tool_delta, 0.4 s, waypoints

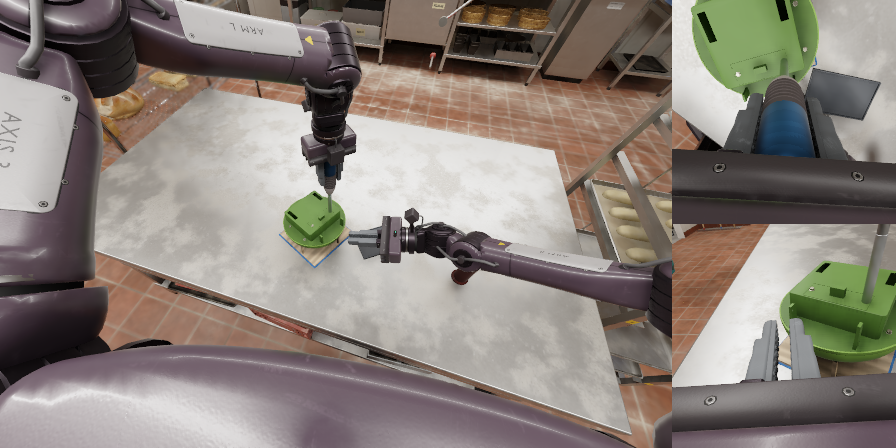R 44 551 339, -96 22 17, 18 0 98, 9. L -16 438 445, -1 100 0, 90 1 43, 34. Base. Head 10 55. Camera 695, 0 82 57, 100 0 0

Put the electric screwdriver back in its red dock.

R500500500500500500501 L500500472500500500466 B500500500 E499500
